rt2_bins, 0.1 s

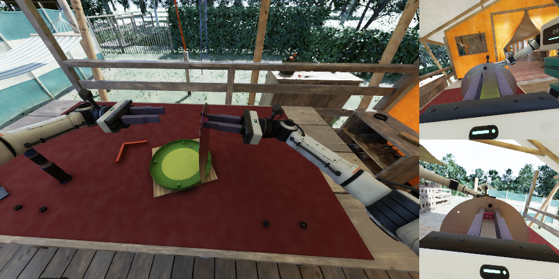R 538 46 302, 0 100 9, 100 0 1, 30. L 518 208 331, -1 -100 9, -100 1 0, 36. Base. Camera 153 8 584, 72 7 -69, 9 -100 0

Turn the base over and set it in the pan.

0 124 143 128 128 128 128 255 127 124 128 128 128 128 183 128 128 128
